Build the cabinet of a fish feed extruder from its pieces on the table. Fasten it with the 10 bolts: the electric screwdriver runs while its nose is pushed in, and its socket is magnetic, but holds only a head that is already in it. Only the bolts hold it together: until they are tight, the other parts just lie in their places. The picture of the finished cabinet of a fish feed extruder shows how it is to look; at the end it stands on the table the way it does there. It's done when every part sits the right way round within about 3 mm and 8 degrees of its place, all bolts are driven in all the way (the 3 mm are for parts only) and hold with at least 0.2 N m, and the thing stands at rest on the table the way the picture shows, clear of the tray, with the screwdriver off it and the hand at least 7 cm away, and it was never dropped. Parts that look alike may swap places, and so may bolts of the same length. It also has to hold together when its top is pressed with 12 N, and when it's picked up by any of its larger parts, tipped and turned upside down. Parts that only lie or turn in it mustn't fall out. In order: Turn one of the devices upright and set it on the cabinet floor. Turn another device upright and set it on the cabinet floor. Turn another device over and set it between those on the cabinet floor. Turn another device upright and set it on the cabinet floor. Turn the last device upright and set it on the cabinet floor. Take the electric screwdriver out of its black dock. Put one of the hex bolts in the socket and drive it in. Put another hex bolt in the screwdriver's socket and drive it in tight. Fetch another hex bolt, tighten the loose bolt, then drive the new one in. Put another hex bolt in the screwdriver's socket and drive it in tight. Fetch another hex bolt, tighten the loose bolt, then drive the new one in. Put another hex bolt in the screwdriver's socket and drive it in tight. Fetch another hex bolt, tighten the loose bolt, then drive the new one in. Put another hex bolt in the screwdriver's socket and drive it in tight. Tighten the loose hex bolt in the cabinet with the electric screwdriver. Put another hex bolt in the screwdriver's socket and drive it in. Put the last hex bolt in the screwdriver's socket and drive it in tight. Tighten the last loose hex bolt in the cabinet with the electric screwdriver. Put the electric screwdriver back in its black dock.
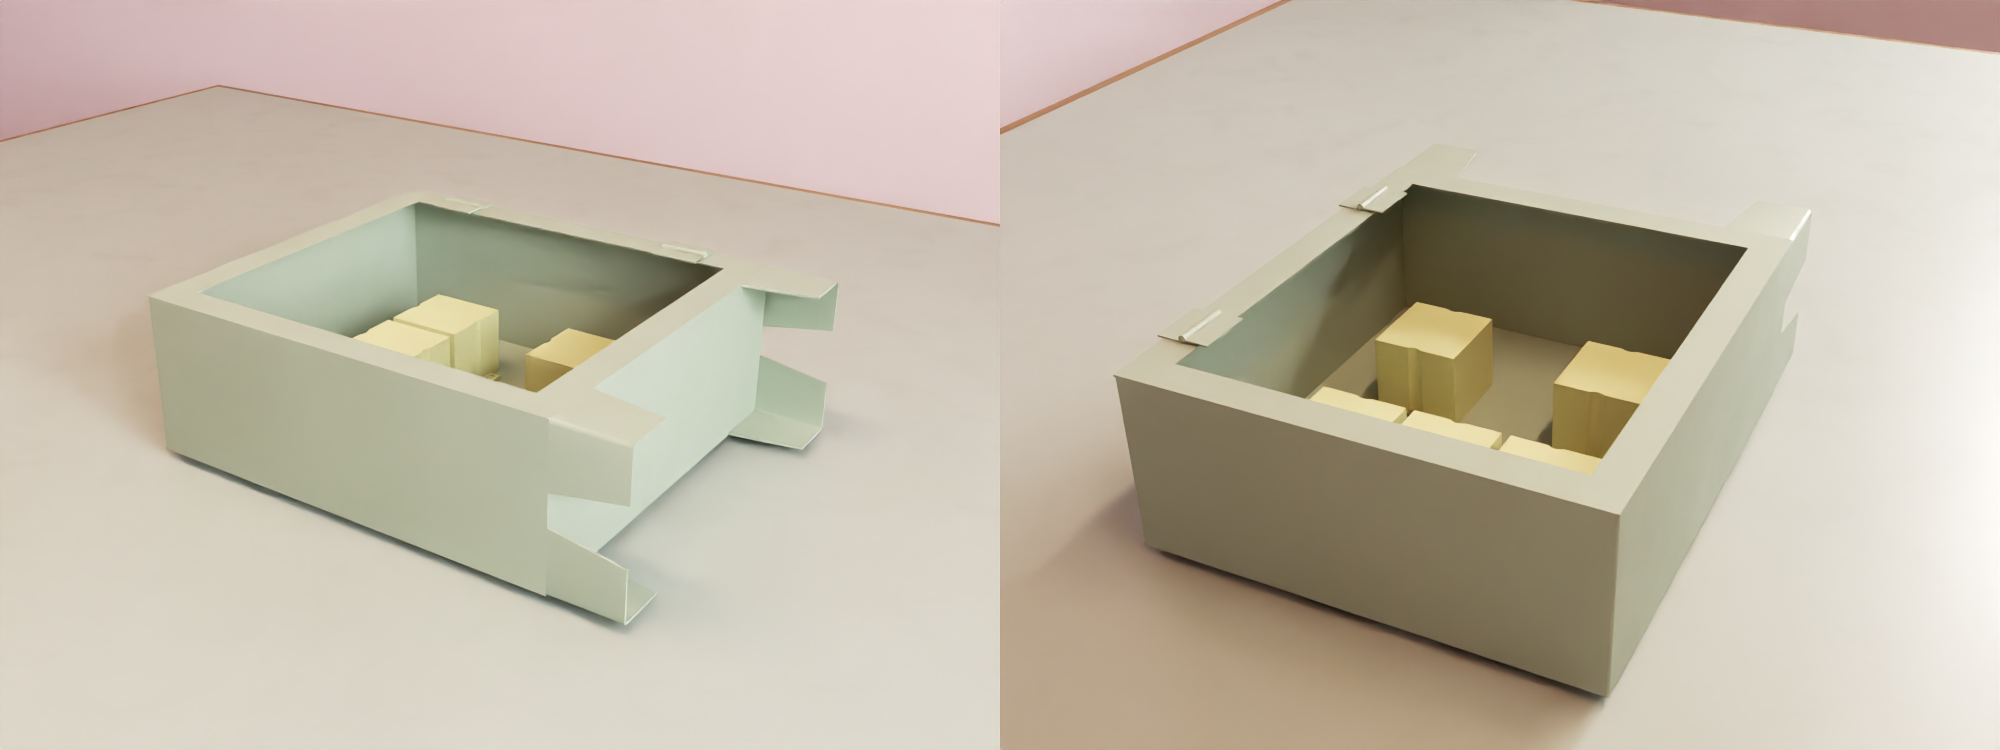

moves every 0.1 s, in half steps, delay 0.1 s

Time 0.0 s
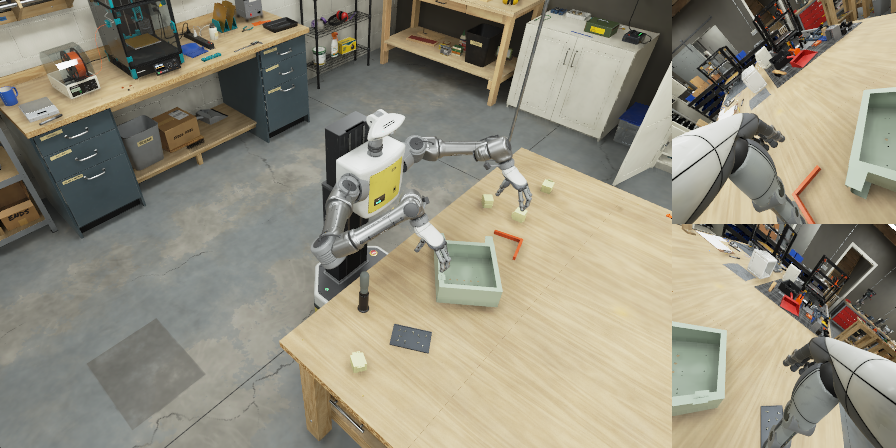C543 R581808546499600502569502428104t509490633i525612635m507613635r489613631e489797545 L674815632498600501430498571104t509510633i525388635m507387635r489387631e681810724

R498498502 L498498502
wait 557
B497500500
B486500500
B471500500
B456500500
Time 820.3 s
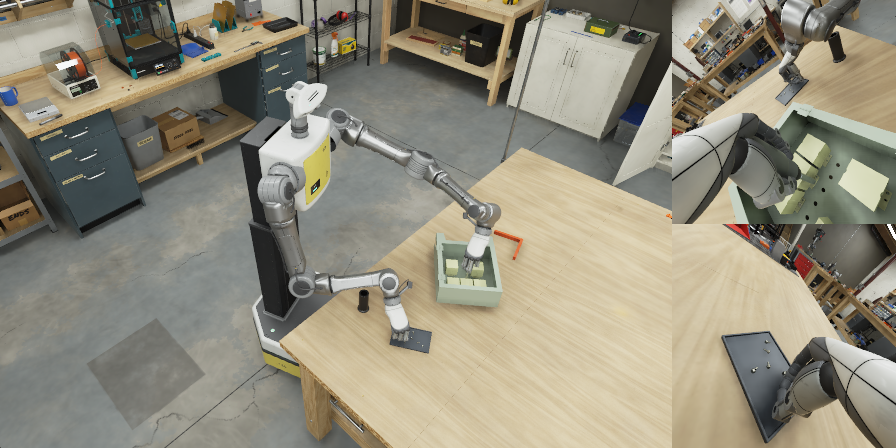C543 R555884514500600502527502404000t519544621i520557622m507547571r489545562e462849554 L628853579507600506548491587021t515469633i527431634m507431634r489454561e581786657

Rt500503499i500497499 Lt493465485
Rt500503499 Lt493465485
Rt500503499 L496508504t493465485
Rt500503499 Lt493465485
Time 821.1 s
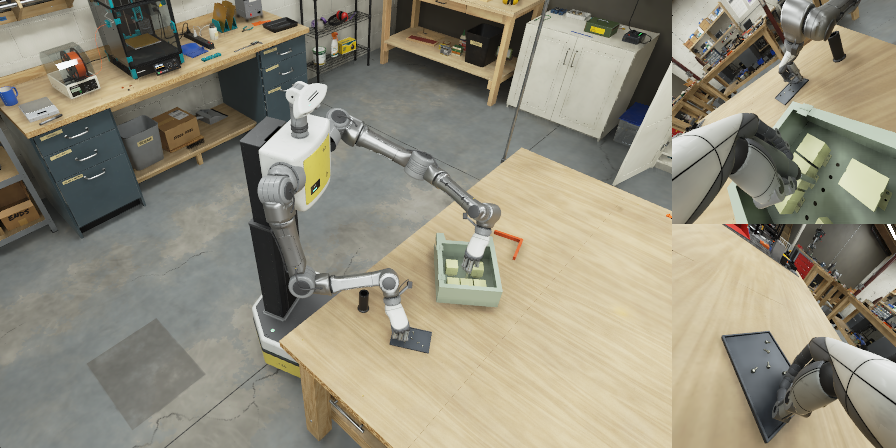C543 R555884514500600502527502404000t519544621i520556622m507548569r489546561e462849554 L628854579507600506548491587021t515469633i527431634m507431634r489454561e581786657

Rt500503499 L498508502t493465485
Rt500503499 Lt493465485
Rt500503499 Lt493465485
Rt500503499 L498508504t493465485
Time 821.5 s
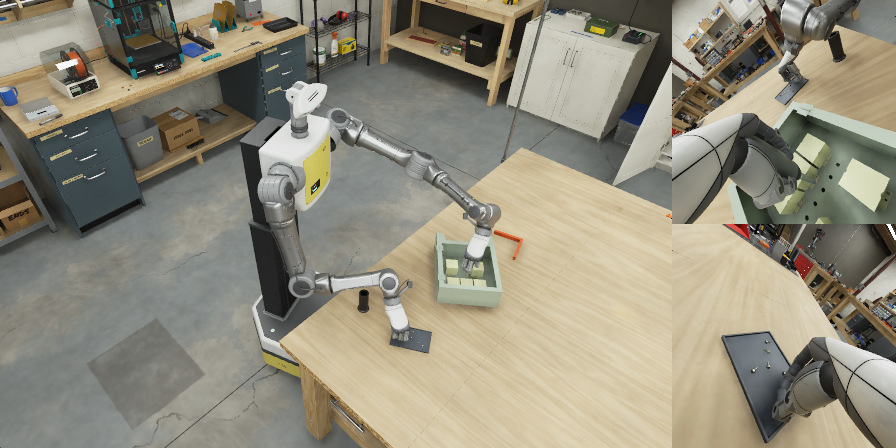C543 R555884514500600502527502404000t519544621i520557622m507548569r489546561e462849554 L628854579507600506548491587022t515469633i527431634m507431634r489454561e580786656

Rt500503499 L498510504t493465485
R500496502t500503499 Lt493465485
R498492502t500503499 Lt493465485
R500490500t500503499 Lt493465485
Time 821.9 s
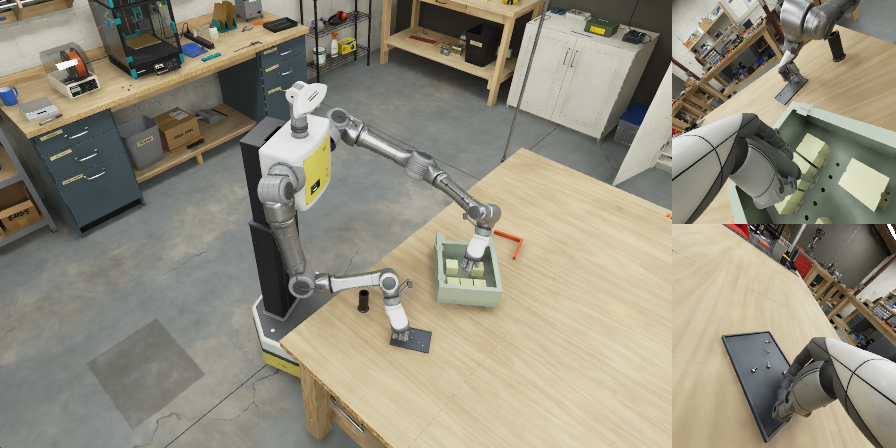C543 R555883514500600502527502404000t519544621i520557622m507548569r489546561e462849554 L628854579507600506548491587021t515469633i527431634m507431634r489454561e580786656

R500492500t500503499i501497499 L496510504t493465485
R500494500t500503499 Lt493465485
Lt493465485
Rt500504499i500496499 Lt493465485
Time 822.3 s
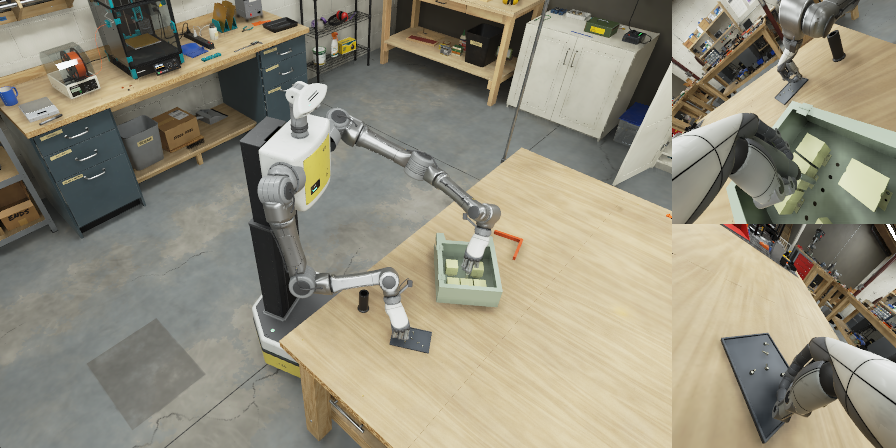C543 R555882514500600502527502404000t519544622i520556623m507548569r489546561e463849553 L628854579507600506548491587021t515469633i527431634m507431634r489454561e580786656

Rt500504499 Lt493465485
Lt493465485
Ri501496498 Lt493465485m500515493
Lt493465485
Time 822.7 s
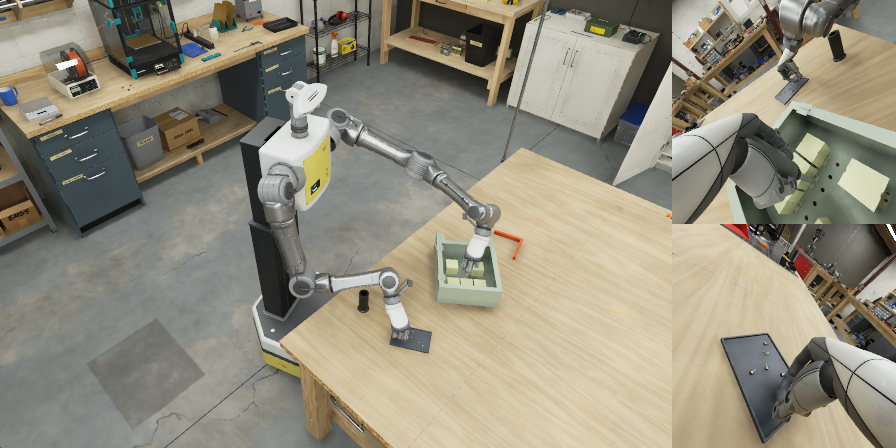C543 R555882514500600502527502404000t519544622i520556623m507548568r489546561e463848553 L628854579507600506548491587022t515469633i527431634m507431634r489454560e580786657

Lt493465485
Lt493465485m499514494
Lt493465485
Lt493465485
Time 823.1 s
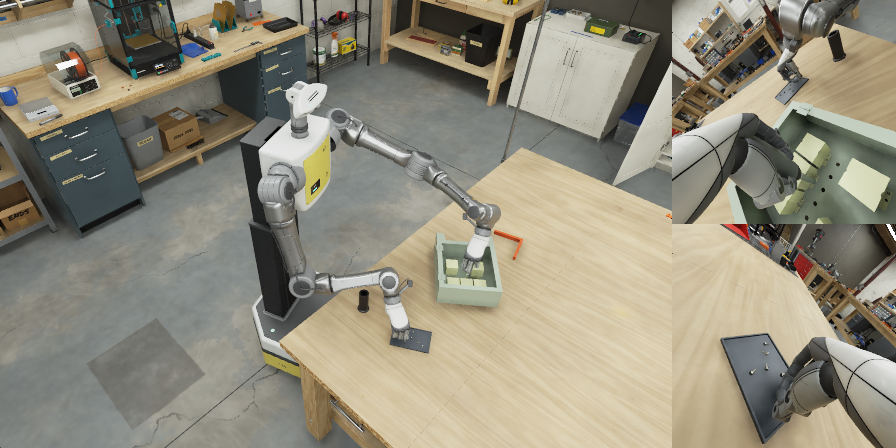C543 R555882514500600502527502404000t519544622i520556623m507548568r489546561e463848553 L628854579507600506548491587022t515469633i527431634m508431634r489454560e580786657

Lt493465485
Lt493465485
Lt493465485
Lt493465485
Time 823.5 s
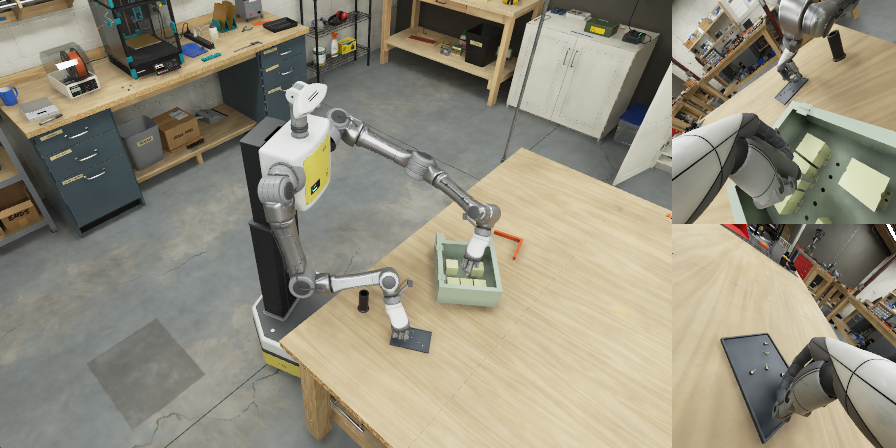C543 R555882514500600502527502404000t519544622i520556623m507548568r489546561e463848553 L628854579507600506548491587022t515469633i527431634m508431634r489454560e580786657

Lt493465485
Lt493465485
Lt493465485
Lt493465485
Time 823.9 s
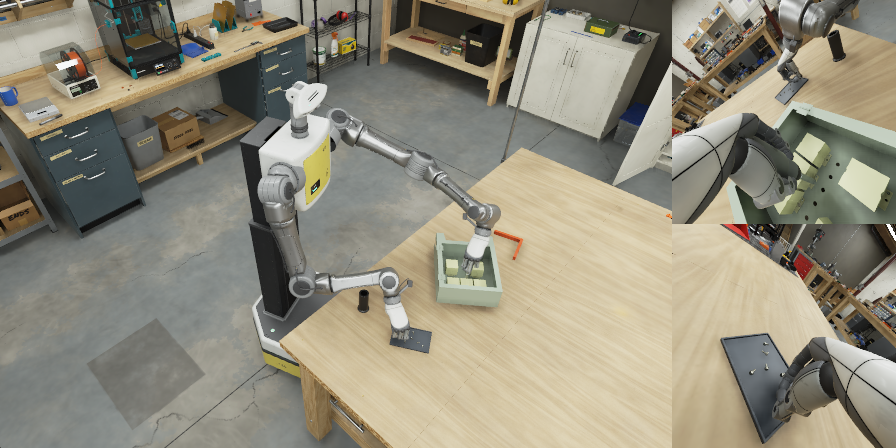C543 R555882514500600502527502404000t519544622i520556623m507548568r489546561e463848553 L628854579507600506548491587022t515469633i527431634m508431634r489454560e580786657

L498506504t493465485
L498500504t493465485
L498490504t493465485
L498480504t493465485
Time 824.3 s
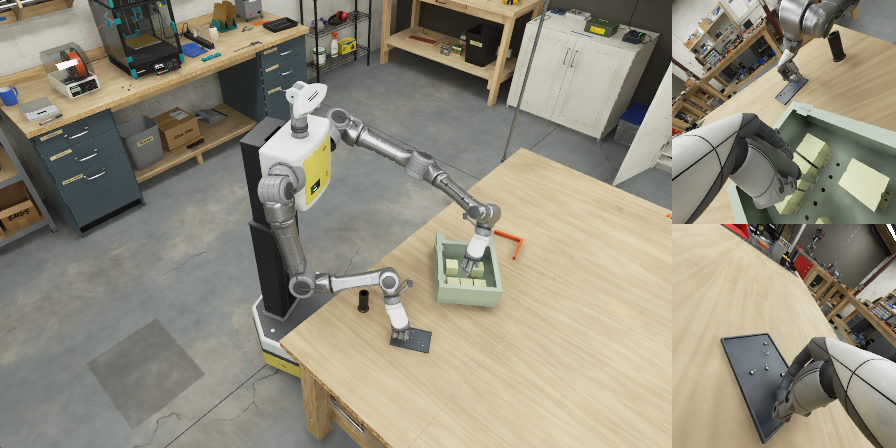C543 R555882514500600502527502404000t519544622i520556623m507548568r489546561e463849553 L628854579507600506548491587022t515469633i527431634m508431634r489454561e581786657

L496464504t493465485
L496442506t493465485m499515493
L496432506t493465485
L498432504500498500500t493465485
